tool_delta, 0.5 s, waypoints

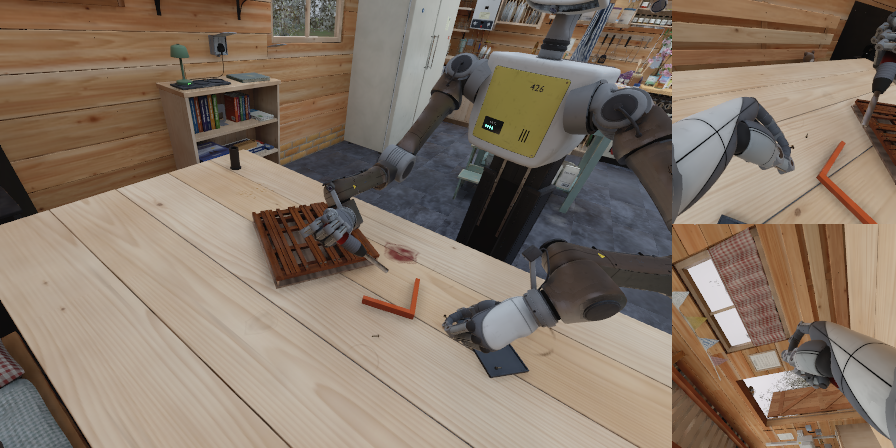R 39 313 487, 27 -76 -59, -69 28 -67, 0, tips 25 82 121, 26 85 102, 6 45 77, -12 37 71. L 277 493 393, -35 75 56, 75 -14 65, 0, tips 19 -45 122, 20 -57 123, 7 -48 69, -11 -46 61. Base. Camera 605, 5 57 82, 100 -9 0

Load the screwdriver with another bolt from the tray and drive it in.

R465511510486514510501t503514488i500493499m500501496r499503496 L515487494529513471501t500495497i501503498m500500501r500500500 B500500500
